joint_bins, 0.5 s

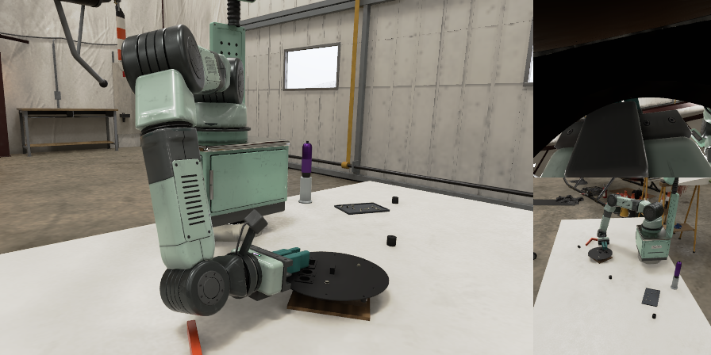R joints 47 83 13 85 37 86 17, 356 -98 822, -8 99 -9, -100 -8 0, 11. Camera 806 -572 1091, -74 65 -19, 66 75 2

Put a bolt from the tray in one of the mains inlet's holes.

103 105 133 144 126 109 137 62
